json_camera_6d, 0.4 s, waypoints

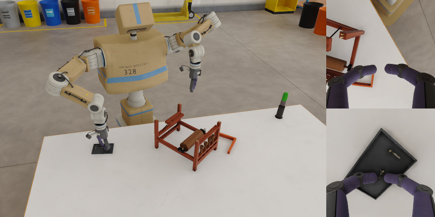R -331 219 1456, -1 82 57, -63 -44 64, 11, tips 0 -14 130, 0 14 130. L 173 -105 1504, -1 83 56, 32 -53 79, 13, tips 0 15 131, 0 -14 130. Base. Camera 1006, 1 -83 -56
{"right": {"position": [-0.331, 0.219, 1.456], "rotation": [-0.774, 0.355, -0.525, -0.634, -0.441, 0.636], "gripper": 0.011, "thumb": [0.000, -0.014, 0.130], "index": [0.000, 0.014, 0.130]}, "left": {"position": [0.173, -0.105, 1.504], "rotation": [-0.948, -0.184, 0.258, 0.317, -0.532, 0.786], "gripper": 0.013, "thumb": [0.000, 0.015, 0.131], "index": [0.000, -0.014, 0.130]}, "base": [0.000, 0.000, 0.000]}

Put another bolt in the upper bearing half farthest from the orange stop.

{"right": {"position": [-0.330, 0.221, 1.456], "rotation": [-0.774, 0.355, -0.525, -0.634, -0.441, 0.636], "gripper": 0.011, "thumb": [0.000, -0.014, 0.130], "index": [0.000, 0.014, 0.130]}, "left": {"position": [0.173, -0.106, 1.504], "rotation": [-0.948, -0.185, 0.257, 0.317, -0.532, 0.785], "gripper": 0.013, "thumb": [0.000, 0.015, 0.131], "index": [0.000, -0.014, 0.130]}, "base": [0.000, 0.000, 0.000]}
